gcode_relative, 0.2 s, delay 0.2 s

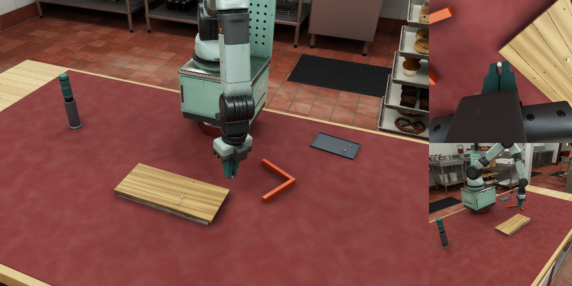R 351 158 92, -6 -8 -99, 83 -55 -1, 6. Camera 1157 458 811, -74 -32 -59, -39 92 -1

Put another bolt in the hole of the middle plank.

G91 G1 X17.2 Y-34.8 Z-0.9 A5.6 B-1.8 C10.3 S0.0
